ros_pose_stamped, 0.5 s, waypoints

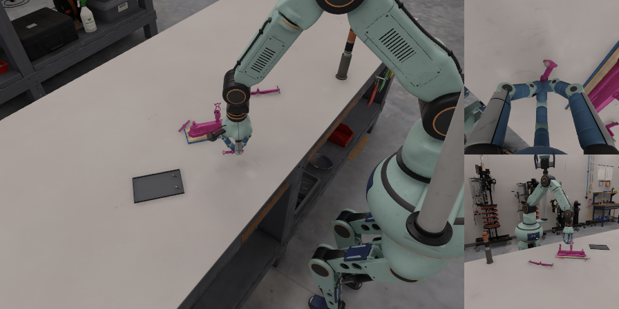R 443 164 46, 4 -7 -100, 68 -73 8, 0, tips 0 -6 141, 5 3 141, -5 3 141. Base. Camera -13 787 836, 42 -55 -73, -80 -60 -1
pose: {position: {x: 0.4430, y: 0.1638, z: 0.0463}, orientation: {x: 0.929, y: 0.368, z: 0.007, w: 0.038}}
gripper: {position: 0.0000}
thumb: {thumb_x: 0.0000, thumb_y: -0.0062, thumb_z: 0.1413}
index: {index_x: 0.0049, index_y: 0.0032, index_z: 0.1415}
middle: {middle_x: -0.0048, middle_y: 0.0030, middle_z: 0.1410}
base: {forward: 0.0000, left: 0.0000, turn_left: 0.000}

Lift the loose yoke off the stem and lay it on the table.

pose: {position: {x: 0.4420, y: 0.1638, z: 0.0258}, orientation: {x: 0.911, y: 0.366, z: 0.047, w: 0.184}}
gripper: {position: 0.0222}
thumb: {thumb_x: 0.0000, thumb_y: 0.0124, thumb_z: 0.1284}
index: {index_x: -0.0196, index_y: -0.0112, index_z: 0.1190}
middle: {middle_x: 0.0191, middle_y: -0.0112, middle_z: 0.1196}
